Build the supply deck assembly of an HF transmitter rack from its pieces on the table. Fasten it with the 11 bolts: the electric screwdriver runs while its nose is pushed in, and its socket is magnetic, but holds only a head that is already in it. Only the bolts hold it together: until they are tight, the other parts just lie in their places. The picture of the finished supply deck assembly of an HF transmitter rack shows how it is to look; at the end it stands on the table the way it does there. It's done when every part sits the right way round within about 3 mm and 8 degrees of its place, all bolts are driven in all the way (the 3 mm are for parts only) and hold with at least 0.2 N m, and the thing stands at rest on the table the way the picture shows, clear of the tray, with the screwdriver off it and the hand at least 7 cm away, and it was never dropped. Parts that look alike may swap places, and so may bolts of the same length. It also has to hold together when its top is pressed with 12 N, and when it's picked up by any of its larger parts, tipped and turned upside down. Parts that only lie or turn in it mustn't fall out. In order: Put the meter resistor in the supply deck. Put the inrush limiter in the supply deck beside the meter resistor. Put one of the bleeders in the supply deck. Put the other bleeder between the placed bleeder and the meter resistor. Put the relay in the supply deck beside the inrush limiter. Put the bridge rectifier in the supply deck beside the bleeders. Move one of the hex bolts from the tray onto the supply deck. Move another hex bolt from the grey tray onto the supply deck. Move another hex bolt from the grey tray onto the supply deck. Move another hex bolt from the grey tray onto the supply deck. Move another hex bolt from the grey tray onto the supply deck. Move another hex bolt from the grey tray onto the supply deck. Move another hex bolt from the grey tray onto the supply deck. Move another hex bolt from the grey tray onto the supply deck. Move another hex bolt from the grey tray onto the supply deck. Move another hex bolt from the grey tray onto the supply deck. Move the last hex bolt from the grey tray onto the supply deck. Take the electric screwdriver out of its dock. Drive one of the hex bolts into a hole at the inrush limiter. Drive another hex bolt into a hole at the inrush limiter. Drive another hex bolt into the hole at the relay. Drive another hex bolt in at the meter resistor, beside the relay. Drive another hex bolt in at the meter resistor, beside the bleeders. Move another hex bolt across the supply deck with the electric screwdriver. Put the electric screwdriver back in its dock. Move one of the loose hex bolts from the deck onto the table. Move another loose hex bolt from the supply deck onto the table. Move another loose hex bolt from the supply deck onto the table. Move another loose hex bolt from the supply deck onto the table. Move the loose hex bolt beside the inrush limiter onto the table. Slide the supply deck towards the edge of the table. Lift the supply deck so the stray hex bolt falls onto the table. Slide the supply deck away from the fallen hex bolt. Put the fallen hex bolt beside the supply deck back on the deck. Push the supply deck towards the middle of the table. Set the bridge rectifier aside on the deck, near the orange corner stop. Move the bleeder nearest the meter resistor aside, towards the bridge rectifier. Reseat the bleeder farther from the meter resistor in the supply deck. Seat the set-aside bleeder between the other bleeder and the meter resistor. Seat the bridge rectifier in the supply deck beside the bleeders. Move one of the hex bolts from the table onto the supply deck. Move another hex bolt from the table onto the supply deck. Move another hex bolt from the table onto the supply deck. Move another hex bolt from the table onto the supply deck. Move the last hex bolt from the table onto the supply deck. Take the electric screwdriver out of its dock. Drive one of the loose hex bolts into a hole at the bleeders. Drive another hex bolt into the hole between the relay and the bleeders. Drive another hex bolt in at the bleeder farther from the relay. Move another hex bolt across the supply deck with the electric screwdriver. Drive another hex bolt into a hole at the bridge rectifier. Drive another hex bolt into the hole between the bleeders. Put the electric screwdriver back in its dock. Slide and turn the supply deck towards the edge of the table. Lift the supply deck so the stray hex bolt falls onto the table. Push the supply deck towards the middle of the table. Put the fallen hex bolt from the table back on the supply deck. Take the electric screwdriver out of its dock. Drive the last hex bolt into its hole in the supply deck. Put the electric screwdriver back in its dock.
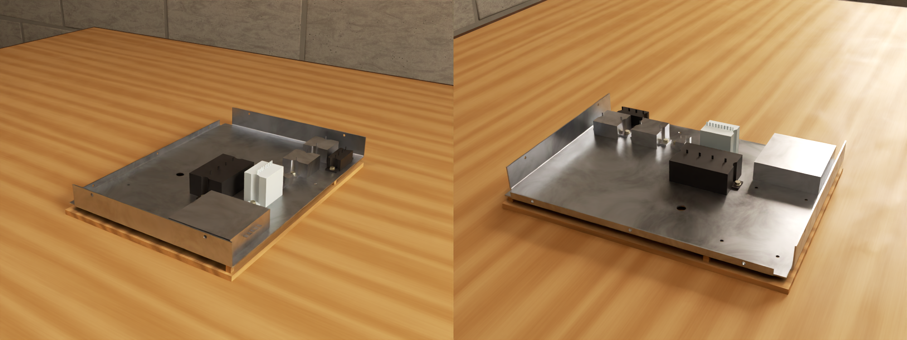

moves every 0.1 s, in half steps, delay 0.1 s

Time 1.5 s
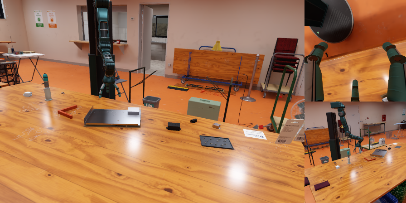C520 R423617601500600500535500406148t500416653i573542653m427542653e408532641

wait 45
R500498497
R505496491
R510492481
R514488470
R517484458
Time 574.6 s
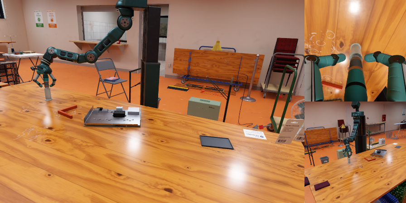C520 R315599580500600499563501577052t500466641i530517641m470517642e391547606

Rt500516492i476486484m525486484
Ri484491484m517490484
Rt500489501i511506499m488507499
Rt500487499i513507499m486508499
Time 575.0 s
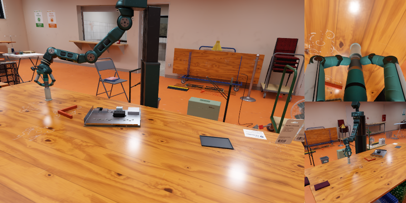C520 R316600580500600500563501577024t500479636i518511637m483510637e391547606

Rt500486501i514508501m485509501
Rt500496501i505503501m495503501
Rt500501500i498499500m502499500
Rt500507499i493496500m507496500
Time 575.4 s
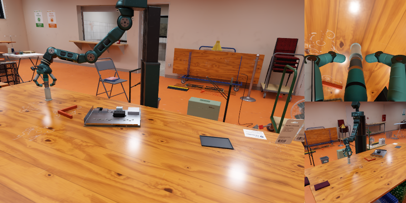C520 R316600579500600499563501577054t500465637i531518636m469518636e391547606

hold
hold
Rt500501500i497498500m503498500
hold
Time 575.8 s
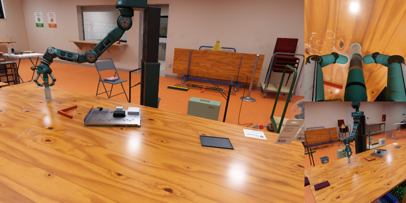C520 R316600579500600499563501577040t500472636i525514636m475514636e391547606

Rt500496502m501500500
Rt500502500
Rt500502500i499499501m501499501
Rt500506499i496498500m504498500
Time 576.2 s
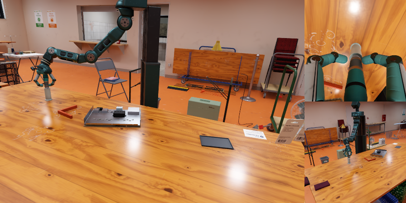C520 R315600579500600499563501577037t500472637i523513636m477513636e391547606

Rt500505500i496497500
Rt500504500i495497500m504497500
Rt500503500i500500499m504498500
Rt500503500i501500499
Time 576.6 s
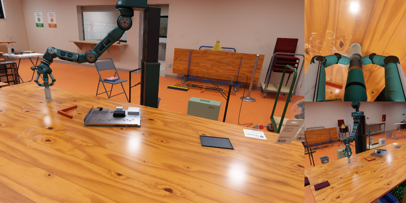C520 R315599580500600499563501577028t500477637i519511637m481511636e391547606

Rt500504500m499500500
Rt500503498i493496497m506497497
Rt500507494i485492491m513493491
Rt500511491i481489486m518490486
Rm518490486
Rt500512492i480488485m520489485
Rm520489484
Ri479488484
Rt500512491
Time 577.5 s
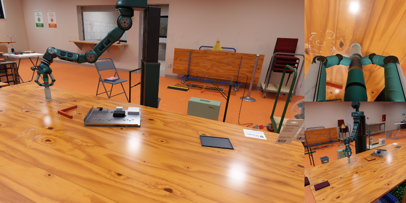C520 R315600580500600500563501577024t500481635i519511636m483510636e391547606

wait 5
Rt500512492
hold
R500496500i479489484
R500488500
R499474498i479489484
R499462498i479489484
R500450500m520489483
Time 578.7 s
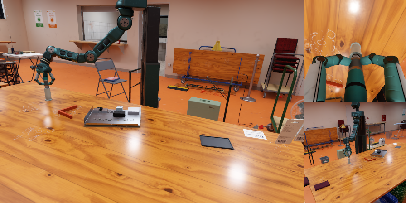C520 R315597579500600500563500577024t500481636i519511636m483510636e391547606

R501442502m520489483
R500436500m520489483
R500434500m520489483
R500434500m520489483
